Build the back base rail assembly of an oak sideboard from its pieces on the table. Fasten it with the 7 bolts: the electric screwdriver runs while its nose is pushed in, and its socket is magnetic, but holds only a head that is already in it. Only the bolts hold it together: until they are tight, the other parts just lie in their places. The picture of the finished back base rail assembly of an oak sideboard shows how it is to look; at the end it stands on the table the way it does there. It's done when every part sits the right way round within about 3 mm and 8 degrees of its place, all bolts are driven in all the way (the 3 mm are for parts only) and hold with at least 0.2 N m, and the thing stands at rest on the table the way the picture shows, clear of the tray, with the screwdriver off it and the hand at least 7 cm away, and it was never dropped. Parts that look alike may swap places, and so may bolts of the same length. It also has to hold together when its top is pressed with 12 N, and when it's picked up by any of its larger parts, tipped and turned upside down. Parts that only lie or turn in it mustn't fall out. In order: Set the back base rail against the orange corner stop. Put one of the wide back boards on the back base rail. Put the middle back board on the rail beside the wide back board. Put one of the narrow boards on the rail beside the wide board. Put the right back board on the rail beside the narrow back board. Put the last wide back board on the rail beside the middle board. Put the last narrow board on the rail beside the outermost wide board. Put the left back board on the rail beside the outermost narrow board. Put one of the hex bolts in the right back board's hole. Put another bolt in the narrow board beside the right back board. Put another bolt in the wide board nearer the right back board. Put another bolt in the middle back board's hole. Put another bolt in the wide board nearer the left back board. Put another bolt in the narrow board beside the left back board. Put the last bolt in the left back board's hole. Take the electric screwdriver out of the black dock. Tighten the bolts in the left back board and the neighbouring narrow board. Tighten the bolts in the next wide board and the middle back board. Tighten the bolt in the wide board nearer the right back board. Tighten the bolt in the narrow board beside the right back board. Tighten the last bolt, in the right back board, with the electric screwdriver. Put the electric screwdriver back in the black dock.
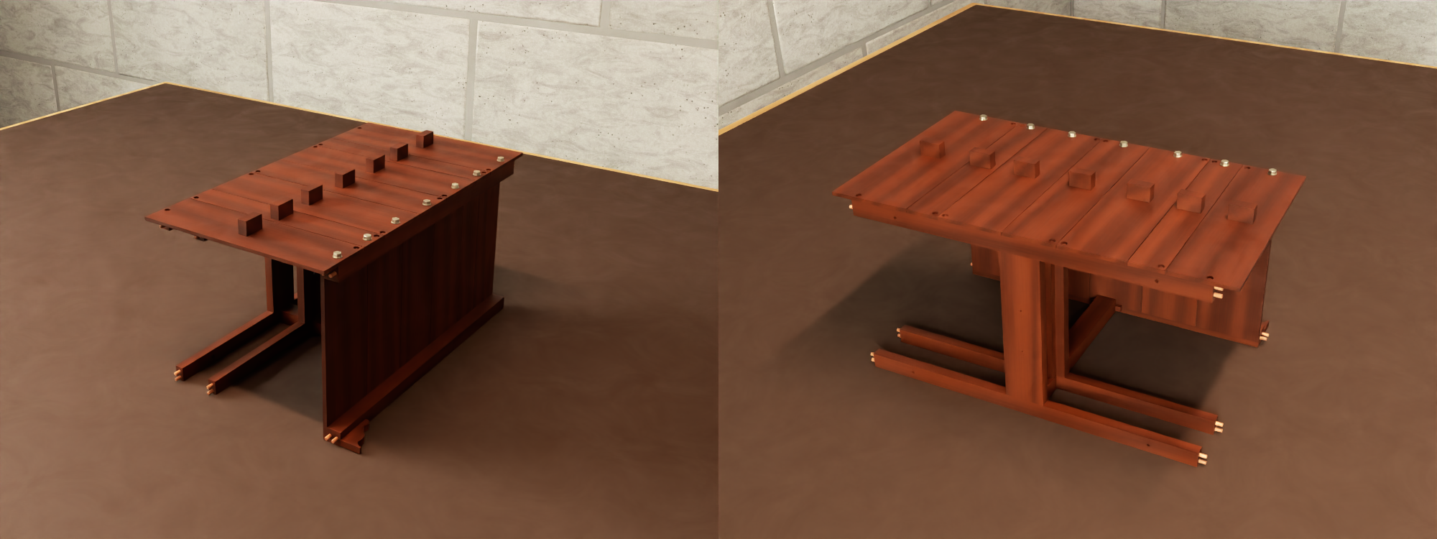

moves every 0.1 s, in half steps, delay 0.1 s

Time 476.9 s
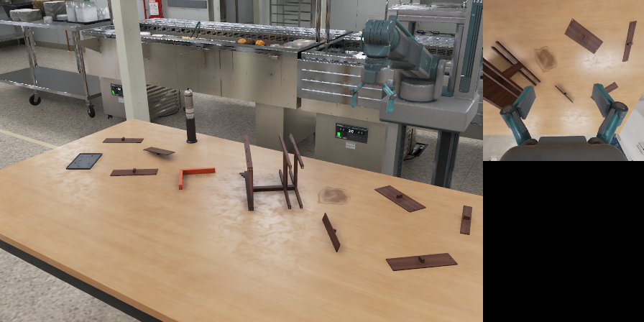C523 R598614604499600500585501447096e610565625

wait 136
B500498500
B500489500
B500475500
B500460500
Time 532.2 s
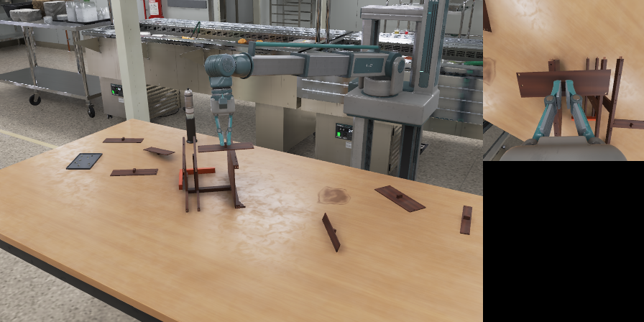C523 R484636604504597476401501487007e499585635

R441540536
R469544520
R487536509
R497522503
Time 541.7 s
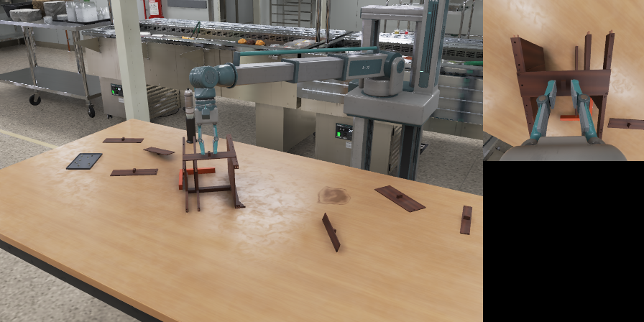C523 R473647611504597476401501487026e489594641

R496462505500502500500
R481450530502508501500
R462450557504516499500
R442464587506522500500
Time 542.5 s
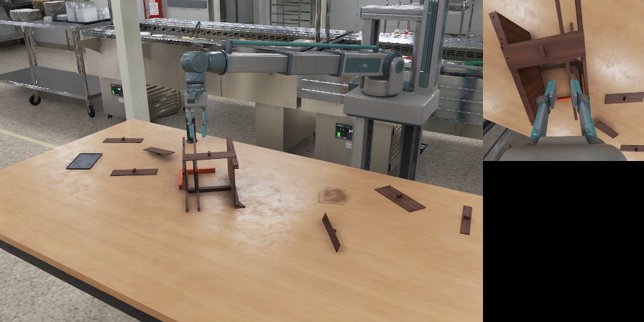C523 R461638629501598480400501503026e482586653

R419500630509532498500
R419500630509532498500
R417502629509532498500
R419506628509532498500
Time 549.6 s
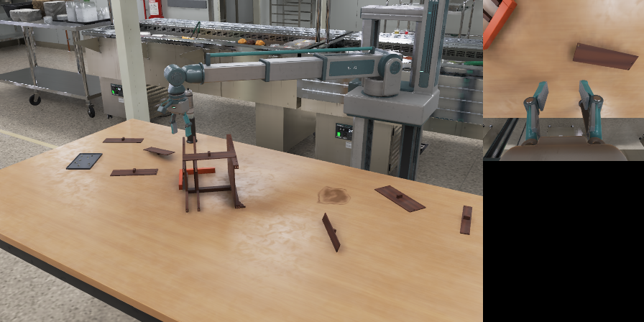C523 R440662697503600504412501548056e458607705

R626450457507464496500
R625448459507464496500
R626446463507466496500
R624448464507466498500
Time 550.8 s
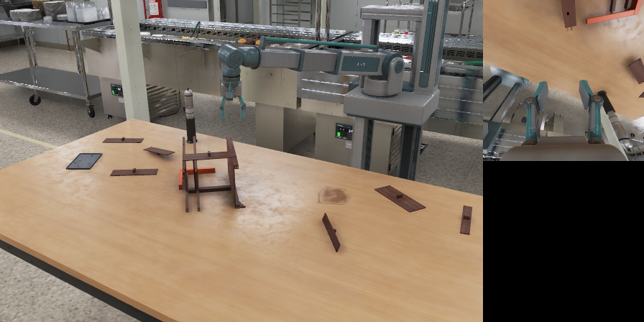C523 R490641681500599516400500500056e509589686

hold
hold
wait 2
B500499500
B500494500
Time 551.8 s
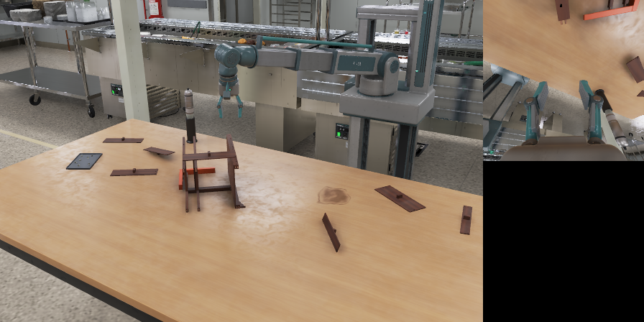C523 R487641683501599517400501500056e506589688

B499455500
B499449500
B500444500
B500439500
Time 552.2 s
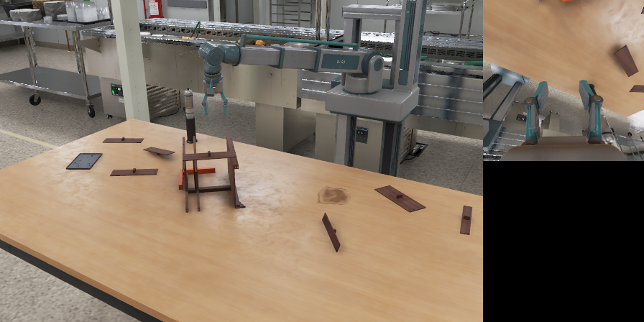C523 R470640695501599517400501500056e492589698

B499435500
B499431500
B499428499
B499426499
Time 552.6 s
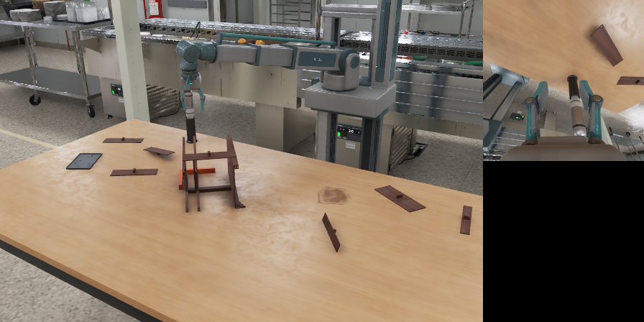C523 R447640709501599517400501500056e469589712

B500425500
B500425500
B499425500
B499427500
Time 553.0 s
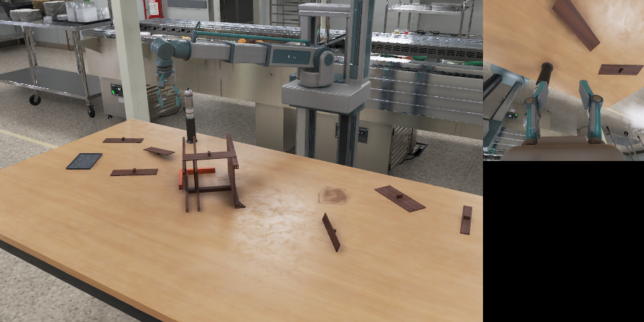C523 R420641726501599517400501500056e443589729

B500429500
B500433500
B499437500
B499442500
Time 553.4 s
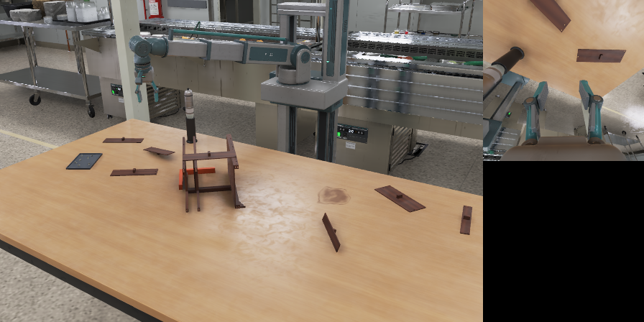C523 R398641740501599517400501500056e418589745

B500447500
B500453500
B499459500
B500466500
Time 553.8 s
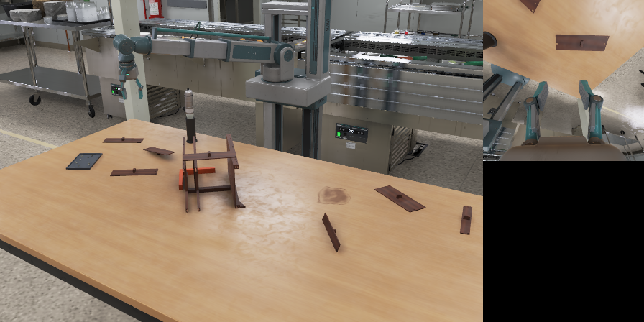C523 R378641753501599517400501500056e399589757

B500474500
B500482500
B500490500
hold
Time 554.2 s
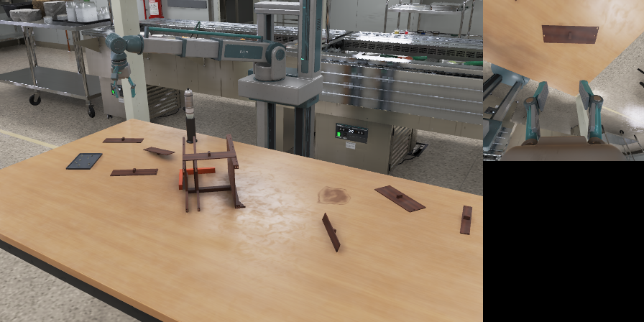C523 R369640759501599517400501500056e389589763

hold
hold
hold
hold
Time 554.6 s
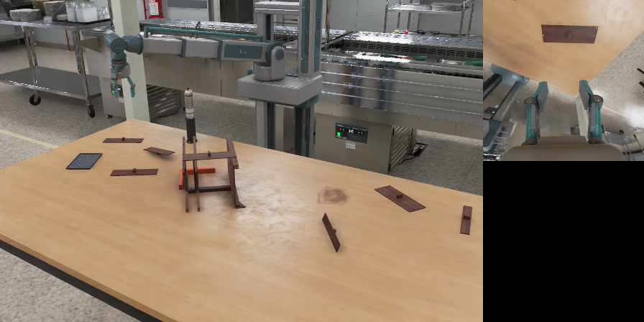C523 R369641759501599517400501500056e389589763

hold
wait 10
R512506487500496500500
R529518465502488501500
R554530439504478501500
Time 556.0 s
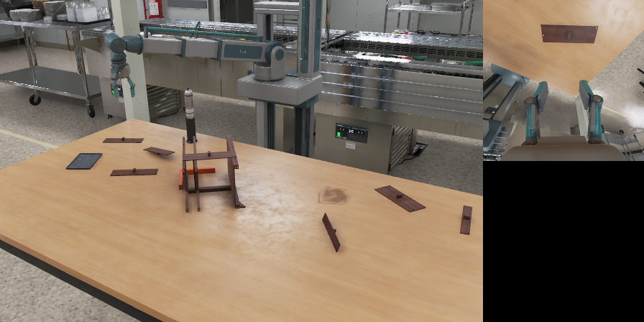C523 R369641759501599517400501500056e389589763

R572540420506472500500
R582544408508468500500
R584548402508464500500
R585550398508464502500
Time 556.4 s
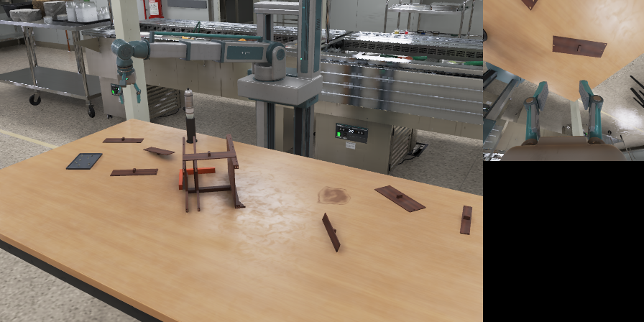C523 R378646748498598520401501487056e398594753

R584550396508464502500
R586552396508464502500
R586552396508464502500
R588550397505464504500
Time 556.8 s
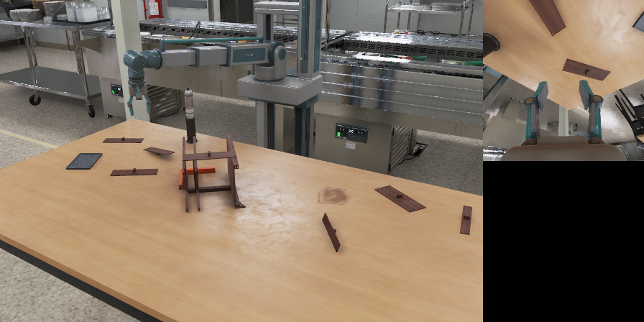C523 R391653733493597523405501468056e412601738

R590550398505464504500
R589550400505464504500
R587550401507462504500
R586552403507462504500
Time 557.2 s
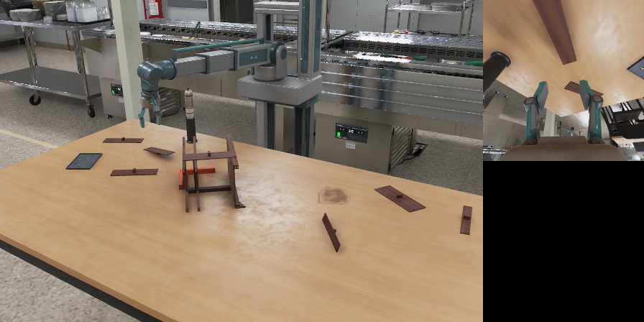C523 R404661717486596525413500451056e427608723

R588554403507464504500
R581556412505468504500
R567562424503472503500
R546562445501480502500
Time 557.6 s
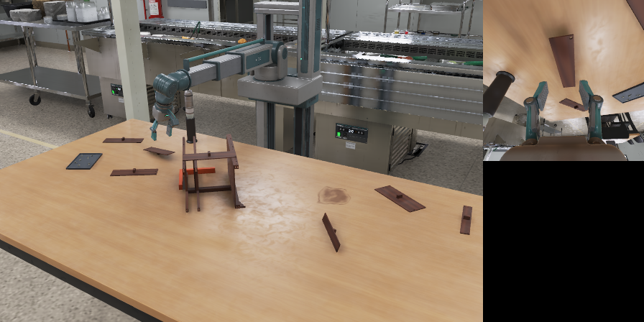C523 R418669703479595525424501435056e442616710

R527560466
R513550485
R504538493
R501526498
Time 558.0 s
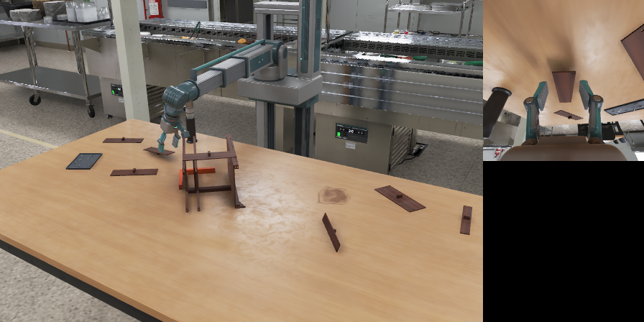C523 R423678696476594524430501429056e448624704

hold
R500506500
hold
hold
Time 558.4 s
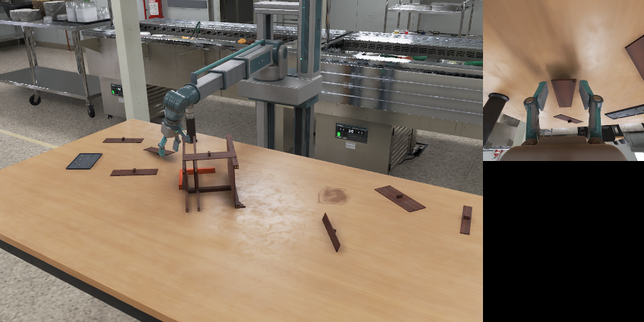C523 R423681696476594524430500429056e448627704

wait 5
R500500500500500500481
hold
hold
hold
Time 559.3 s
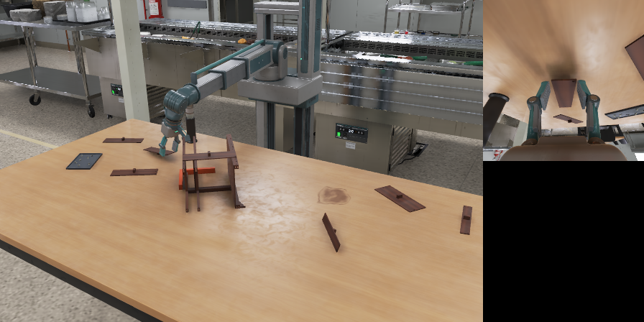C523 R423681696476594524430500429042e448627704

hold
hold
R500500500500500500495
hold
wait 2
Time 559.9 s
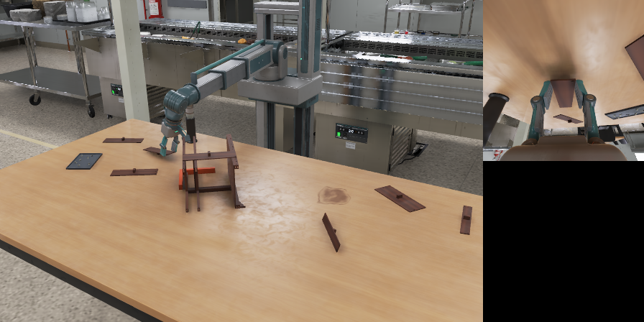C523 R423681696476594524430500429041e448627704

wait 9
R500494500499500498500
R498472499489500488500
R496444501478500477500
R493412502463500464500
R490392505452500452500
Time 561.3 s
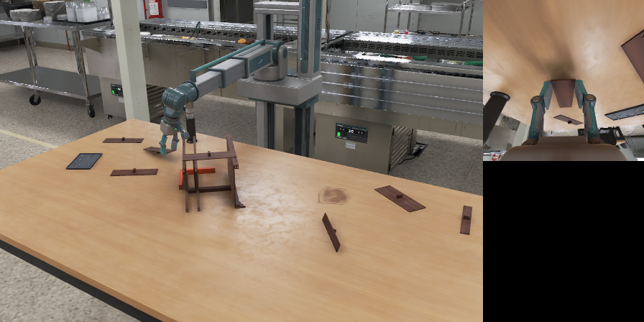C523 R423678695480596520430501429040e446623706

R490382505444500443500
R491384508438500437500
R491392510434500434500
R490406512433500432500
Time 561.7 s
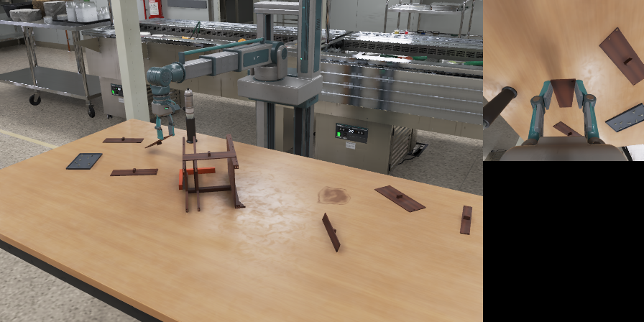C523 R422662696507600494430501429040e432607720

R488422511431500431500
R488440511431500431500
R486462512431502431500
R485482516431502431500
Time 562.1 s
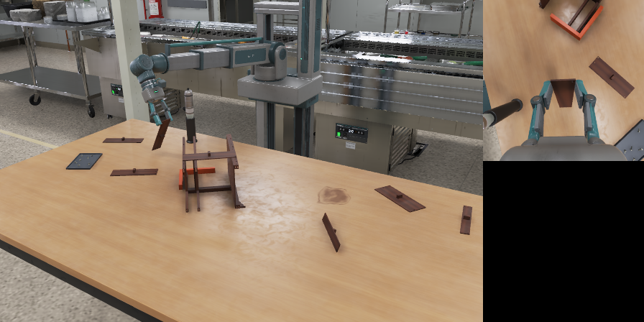C523 R421649698540583461430501428040e415604738

R482504519431502431500
R478524525436500435500
R470536531449500449500
R464540535466500467500
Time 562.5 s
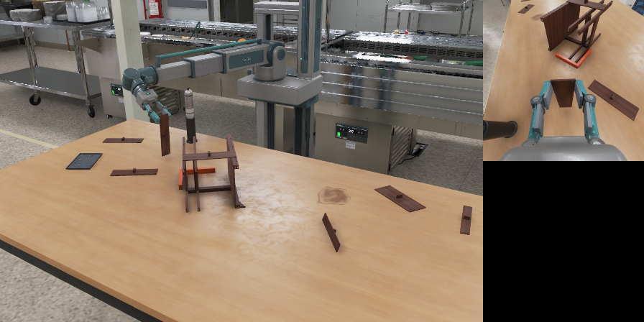C523 R419648700564546438430500429040e401622752

R458538542489500488500
R453536544506500506500
R451544546524500524500
R453550544534500533500
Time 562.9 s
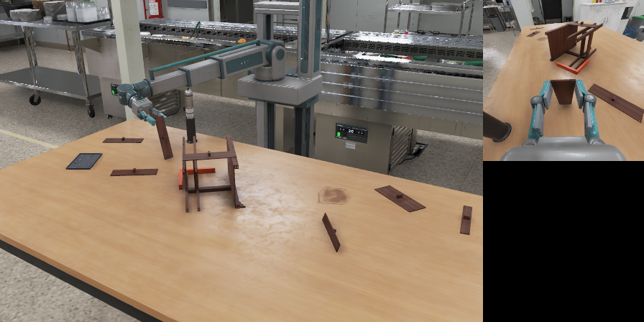C523 R413653706568528433430500429041e393635759

R456556543542500540500
R457560539545500545500
R460566534550500549500
R465570531551500551500
